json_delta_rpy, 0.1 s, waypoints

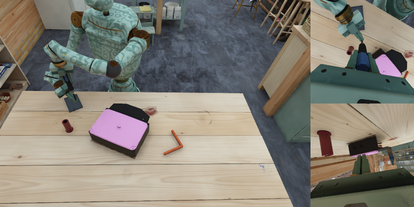R 476 -13 133, 8 87 -49, -100 9 0, 2. L 480 -2 314, -2 -1 -100, -64 76 1, 27. Base. Camera 974 799 1083, -59 -28 -76, -48 88 4

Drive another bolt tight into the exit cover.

{"right": {"position": {"x": 0.0, "y": -0.1, "z": 0.6}, "rotation": {"roll": 0.1, "pitch": 0.0, "yaw": 0.0}, "grip": 0.03}, "left": {"position": {"x": -0.3, "y": 0.5, "z": -0.3}, "rotation": {"roll": 0.0, "pitch": 0.0, "yaw": 8.7}, "grip": 0.00}}
